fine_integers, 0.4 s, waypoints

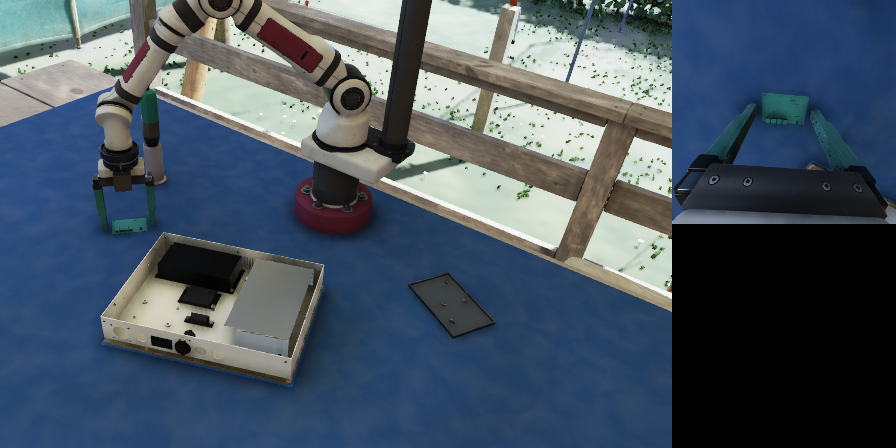R 318 -289 15, 0 0 -100, -76 65 0, 80. Camera 969 546 768, -71 -39 -58, -54 84 9
31835,-28867,1502,13092,-28520,54,7997

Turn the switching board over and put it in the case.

31799,-28955,1259,13086,-28521,58,7997
